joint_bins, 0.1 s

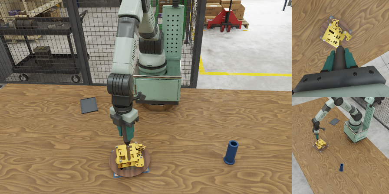R joints 8 38 1 99 -1 43 24, 499 -92 207, 0 0 -100, 50 87 0, 30. Camera 1105 63 806, -82 -10 -57, -10 99 -3

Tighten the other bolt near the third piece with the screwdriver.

128 128 128 128 128 127 128 1
